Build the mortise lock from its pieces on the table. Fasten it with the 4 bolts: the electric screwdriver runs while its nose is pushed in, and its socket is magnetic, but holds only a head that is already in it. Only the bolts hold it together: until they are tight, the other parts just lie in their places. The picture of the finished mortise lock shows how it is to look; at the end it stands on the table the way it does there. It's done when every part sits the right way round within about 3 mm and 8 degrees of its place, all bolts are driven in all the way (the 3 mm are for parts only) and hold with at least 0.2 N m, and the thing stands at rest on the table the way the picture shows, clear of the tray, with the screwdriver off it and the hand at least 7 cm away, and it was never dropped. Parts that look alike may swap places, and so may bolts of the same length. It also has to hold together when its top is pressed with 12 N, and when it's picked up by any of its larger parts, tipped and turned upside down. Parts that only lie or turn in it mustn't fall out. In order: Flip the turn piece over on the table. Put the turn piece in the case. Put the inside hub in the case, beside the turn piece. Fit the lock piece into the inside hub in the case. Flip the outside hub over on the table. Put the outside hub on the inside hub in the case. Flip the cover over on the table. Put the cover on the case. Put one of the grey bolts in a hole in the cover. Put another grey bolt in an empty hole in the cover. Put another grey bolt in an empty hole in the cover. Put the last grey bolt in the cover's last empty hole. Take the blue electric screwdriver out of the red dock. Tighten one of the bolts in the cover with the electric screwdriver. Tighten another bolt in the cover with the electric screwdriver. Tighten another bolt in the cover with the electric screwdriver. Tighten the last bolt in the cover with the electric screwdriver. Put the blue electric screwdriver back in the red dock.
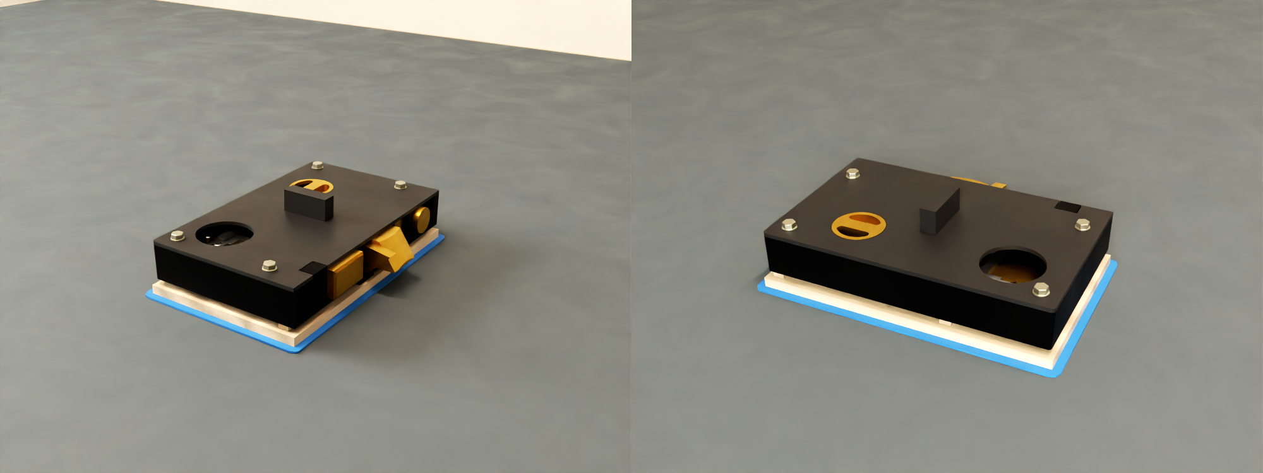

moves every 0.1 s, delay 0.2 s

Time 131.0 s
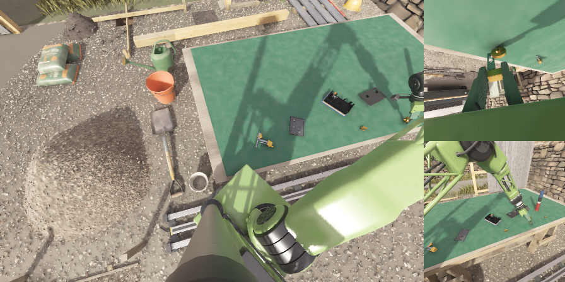C568 R771667349553582476543499590025e671537311

R481519509509500520500
R482520509510499521500
R486520507510500520500
R489519505510500519500
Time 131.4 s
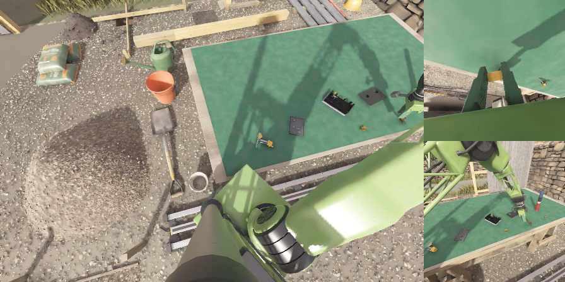C568 R763674353528595487543499590025e674538308

R493518504509499517500
R496516502507499514500
R498508501504500509500
hold
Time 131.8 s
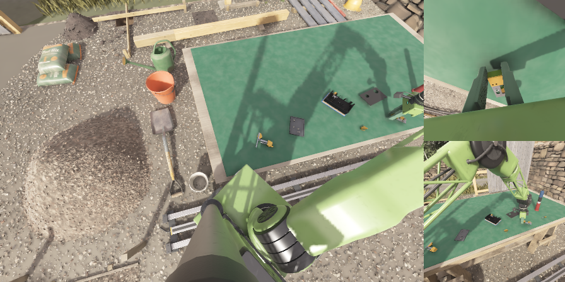C568 R759681355505600500543498590025e681544304

hold
hold
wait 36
R500502500500500501515
R500502500500500501504
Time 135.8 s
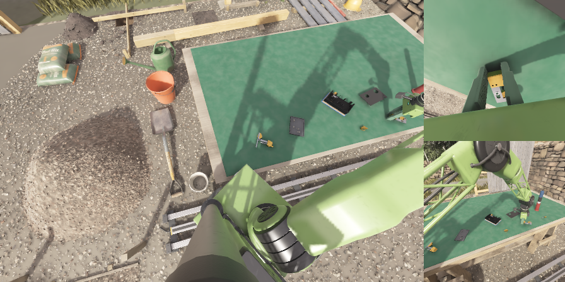C568 R759682355502600501543498590025e682545304

R500502499500500501507
R499500499
R500498500
R500490500
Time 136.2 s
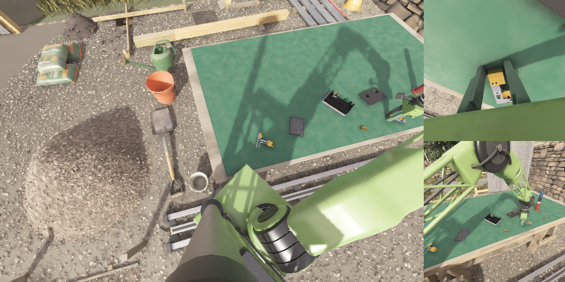C568 R759682355501600501543499590035e682546304

R500483500500504500508
R501479501500515499500
R502480502500525497504
R503482501501530497500
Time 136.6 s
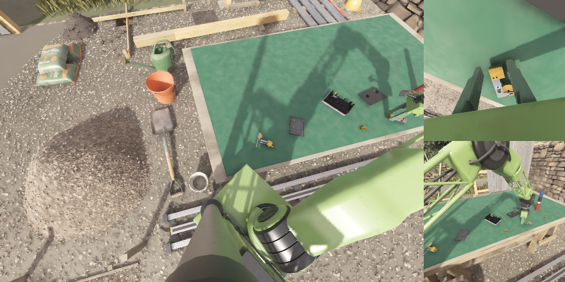C568 R759676355502600501552499585043e680542303

R503486501501532498506
R503490501501532498500
R503491502501532498505
R503493501501532498500
